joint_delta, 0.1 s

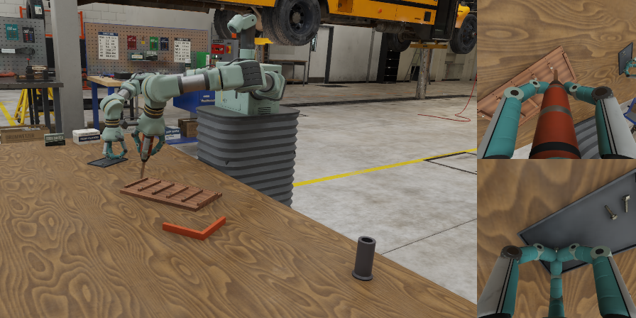R joints 84 36 -102 82 -119 88 -131, 558 -232 0, 0 -1 -100, 89 -46 0, 1, tips 0 -9 130, 7 4 130, -7 4 130. L joints 105 42 -115 67 -76 84 -68, 602 271 157, 2 -40 -92, 50 -79 35, 25, tips 0 21 145, 17 -10 145, -18 -10 145. Torso joints 291. Base. Camera 1074 1505 502, -54 -80 -27, -83 55 4

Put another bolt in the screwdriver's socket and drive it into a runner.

R498499500499500499500499t500500501i499499500m502500500 L501500500499500501500485t500475486i465520471m539516468
